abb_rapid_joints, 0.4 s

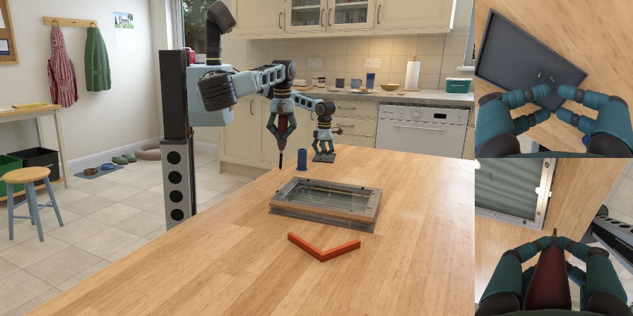R joints 140 87 -125 142 -75 94 64, 308 -265 206, 2 7 -100, -99 16 -1, 6, tips 19 -11 129, 19 12 128, -19 10 128, -19 -11 129. L joints 76 25 -91 76 79 -80 156, 529 108 20, -1 0 -100, 25 -97 0, 8, tips 19 12 109, 19 -12 109, -19 -12 109, -19 12 109. Torso joints 635. Base. Camera 198 -1501 485, -4 96 -28, 100 3 -1
T_ROB_R: MoveAbsJ [140.2,87.0,-125.1,142.1,-75.3,93.6,64.5], vmax, fine, tool0;
T_ROB_R: g_MoveTo 6.4;
T_ROB_R: Set_thumb [19.0,-10.9,128.9];
T_ROB_R: Set_index [18.6,11.6,128.4];
T_ROB_R: Set_middle [-18.6,9.5,128.0];
T_ROB_R: Set_ring [-18.6,-11.3,129.2];
T_ROB_L: MoveAbsJ [75.5,25.3,-90.5,76.1,79.0,-80.4,156.4], vmax, fine, tool0;
T_ROB_L: g_MoveTo 7.7;
T_ROB_L: Set_thumb [18.6,12.1,108.6];
T_ROB_L: Set_index [18.6,-11.8,108.7];
T_ROB_L: Set_middle [-18.6,-12.0,108.9];
T_ROB_L: Set_ring [-18.6,11.5,109.0];
Set_torso [635.0];
Set_base [0.0,0.0,0.0];

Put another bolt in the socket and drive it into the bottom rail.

T_ROB_R: MoveAbsJ [132.2,106.3,-115.0,137.5,-86.4,107.3,31.6], vmax, fine, tool0;
T_ROB_R: g_MoveTo 0.0;
T_ROB_R: Set_thumb [17.0,-0.2,124.2];
T_ROB_R: Set_index [23.6,-7.4,118.4];
T_ROB_R: Set_middle [-13.6,-5.2,120.3];
T_ROB_R: Set_ring [-13.6,8.7,118.2];
T_ROB_L: MoveAbsJ [75.5,25.3,-90.5,76.1,79.1,-80.4,156.2], vmax, fine, tool0;
T_ROB_L: g_MoveTo 7.4;
T_ROB_L: Set_thumb [18.6,12.2,108.6];
T_ROB_L: Set_index [18.6,-12.0,108.9];
T_ROB_L: Set_middle [-18.6,-12.3,109.1];
T_ROB_L: Set_ring [-18.6,11.7,109.2];
